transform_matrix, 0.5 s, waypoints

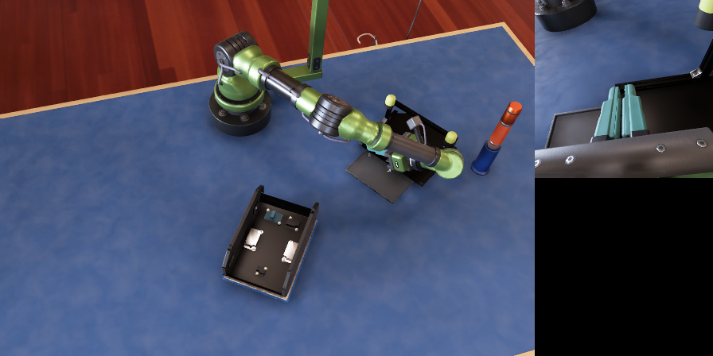R 215 303 27, -76 -48 -44, -53 85 0, 6. Camera 962 -178 1086, -55 15 -82, 26 97 0
matrix: -0.374 -0.532 -0.760 0.215 -0.233 0.847 -0.478 0.303 0.898 -0.002 -0.440 0.027; gripper: 0.006

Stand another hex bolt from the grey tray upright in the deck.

matrix: -0.374 -0.532 -0.760 0.215 -0.233 0.847 -0.478 0.303 0.898 -0.002 -0.441 0.027; gripper: 0.011
